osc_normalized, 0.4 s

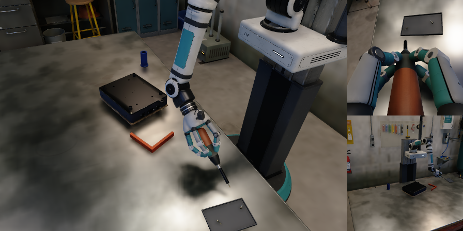R 491 254 108, -15 80 -59, 43 -48 -76, 30, tips 0 -22 146, 22 -6 146, 14 20 146, -13 20 147, -22 -6 146. Base. Camera 874 729 773, -34 -68 -65, -90 43 2

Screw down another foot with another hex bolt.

[0.008, -0.530, 0.208, -0.334, 0.273, -0.289, 0.80, 0.000, 0.000, 0.000, 0.000, 0.000, 0.000, 0.000, 0.000, 0.000, 0.000, 0.000, 0.000, 0.000, 0.000, 0.000, 0.000, 0.000, 0.000]
